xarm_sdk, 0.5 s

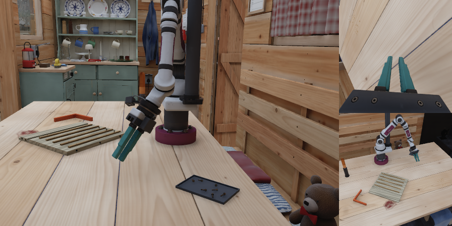R 218 372 832, 54 21 -82, -62 -56 -55, 16. Camera 188 1221 1149, -13 -97 -22, -99 12 2
arm.set_servo_cartesian([217.8, 372.3, 832.1, -145.8, -9.8, -54.4])
arm.set_gripper_position(170)

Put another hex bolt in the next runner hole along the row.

arm.set_servo_cartesian([159.5, 419.0, 828.8, -146.4, -21.9, -22.2])
